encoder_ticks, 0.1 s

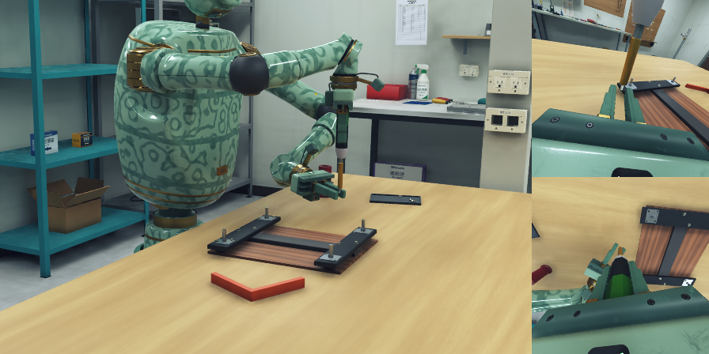R joints 100 16 -81 85 132 -123 92, 519 -42 234, 0 0 -100, 34 -94 0, 30. L joints 73 17 -116 105 -9 -89 -42, 511 -37 88, 90 -43 -13, -43 -90 0, 16. Torso joints 274. Base. Camera 1163 -1779 502, -43 88 -20, 90 44 2
3188,2226,1131,3016,3550,647,3097,30,2883,2244,725,3240,1942,1039,1568,16,274,0,0,2048

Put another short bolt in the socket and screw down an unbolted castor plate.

3206,2230,1131,3008,3571,637,3093,0,2877,2251,730,3254,1947,1027,1566,13,274,0,0,2048
